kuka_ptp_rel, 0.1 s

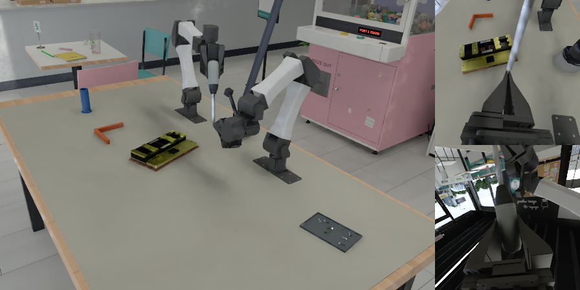R joints 79 -28 126 -5 109 0, 189 64 308, 50 86 -5, -87 50 -1, 37. L joints -5 -24 142 59 31 79, 231 146 161, 11 -85 -51, -97 2 -23, 2. Camera 965 1171 723, -52 -72 -45, -82 58 3

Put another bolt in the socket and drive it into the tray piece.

R: GRIP(27.2)
L: PTP_REL {A1 0.05, A2 0.04, A3 -0.17, A4 0.25, A5 0.00, A6 -0.05}
L: GRIP(0.0)
